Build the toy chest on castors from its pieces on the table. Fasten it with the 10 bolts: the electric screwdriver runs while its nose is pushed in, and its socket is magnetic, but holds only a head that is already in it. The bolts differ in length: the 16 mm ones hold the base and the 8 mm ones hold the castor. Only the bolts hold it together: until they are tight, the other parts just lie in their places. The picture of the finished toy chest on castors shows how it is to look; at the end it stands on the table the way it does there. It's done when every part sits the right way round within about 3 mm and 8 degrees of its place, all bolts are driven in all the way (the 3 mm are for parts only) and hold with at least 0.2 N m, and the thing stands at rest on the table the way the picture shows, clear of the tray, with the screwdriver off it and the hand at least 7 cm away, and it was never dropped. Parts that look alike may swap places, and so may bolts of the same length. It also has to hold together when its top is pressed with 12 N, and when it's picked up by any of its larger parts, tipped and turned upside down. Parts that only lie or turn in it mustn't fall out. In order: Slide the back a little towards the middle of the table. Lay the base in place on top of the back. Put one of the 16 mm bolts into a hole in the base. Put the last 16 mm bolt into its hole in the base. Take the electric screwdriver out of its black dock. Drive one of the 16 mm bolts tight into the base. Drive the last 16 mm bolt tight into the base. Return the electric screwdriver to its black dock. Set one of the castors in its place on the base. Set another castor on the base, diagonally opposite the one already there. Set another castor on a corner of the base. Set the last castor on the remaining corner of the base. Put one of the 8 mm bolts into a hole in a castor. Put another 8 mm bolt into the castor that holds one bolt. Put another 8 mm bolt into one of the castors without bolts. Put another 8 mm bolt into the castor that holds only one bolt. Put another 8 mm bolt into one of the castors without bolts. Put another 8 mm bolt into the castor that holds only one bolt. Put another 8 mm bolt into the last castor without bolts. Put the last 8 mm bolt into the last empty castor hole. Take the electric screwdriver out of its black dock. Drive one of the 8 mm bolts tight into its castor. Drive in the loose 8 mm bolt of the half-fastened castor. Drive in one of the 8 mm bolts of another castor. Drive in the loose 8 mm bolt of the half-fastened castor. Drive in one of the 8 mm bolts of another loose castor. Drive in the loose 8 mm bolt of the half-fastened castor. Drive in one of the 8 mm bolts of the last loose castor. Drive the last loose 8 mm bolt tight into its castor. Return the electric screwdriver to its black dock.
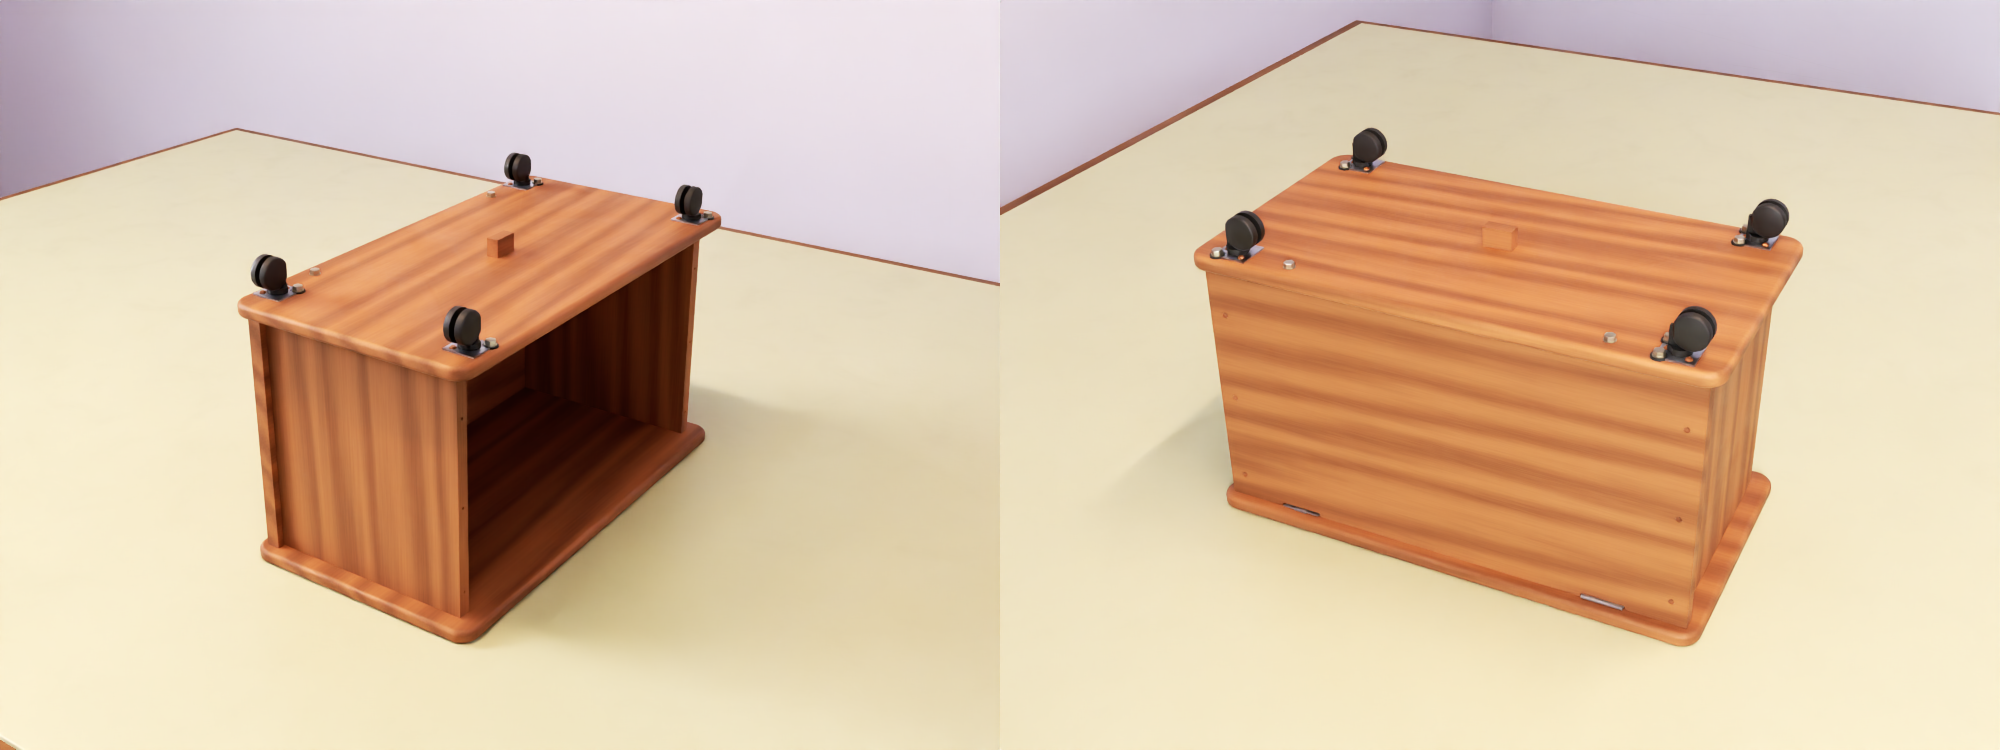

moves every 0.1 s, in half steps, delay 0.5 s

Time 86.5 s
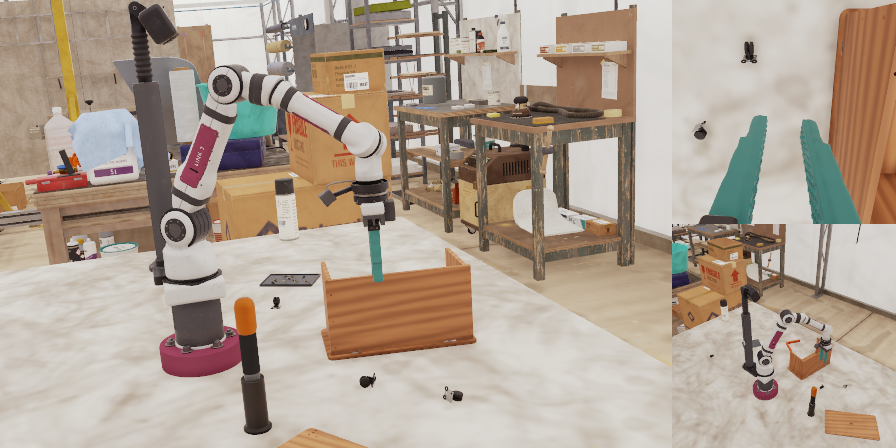C513 R511606588502600499501501600026

R486536394495524496500
R485538399496524498500
R483540400495522496500
R483542400495520496500
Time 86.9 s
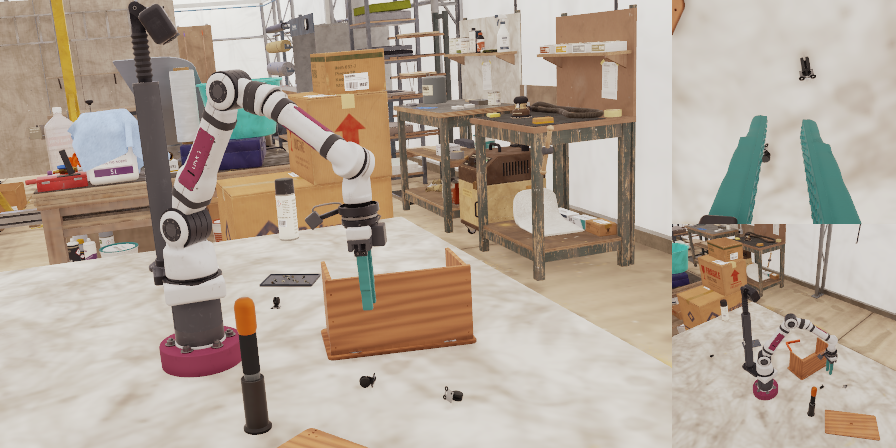C513 R506612563505600496524503597026

R483544400497520495500
R485546399497520495500
R484548397497520495500
R483552400498520497500
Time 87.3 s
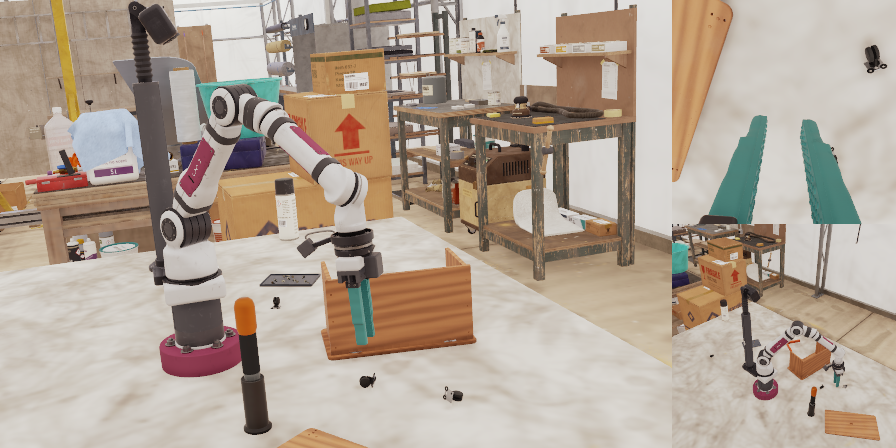C513 R503620542506600495540503592026

R481552404498518497500
R482552413495516496500
R483546425495514496500
R486538440496512498500
